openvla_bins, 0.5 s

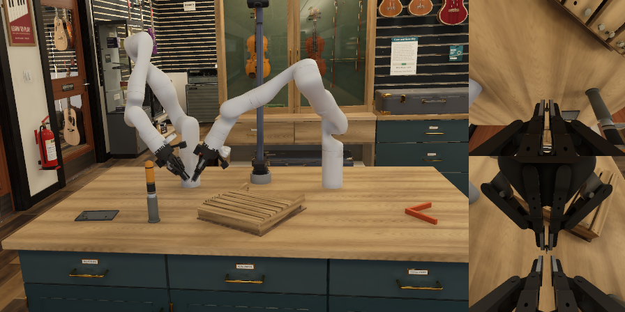R -206 78 1783, 63 77 11, -14 25 -96, 12. L -155 78 1776, -46 84 30, -14 26 -96, 6. Camera 633, -4 -97 -24

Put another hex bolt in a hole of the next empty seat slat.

86 85 132 165 174 149 36 146 108 117 140 102 100 10
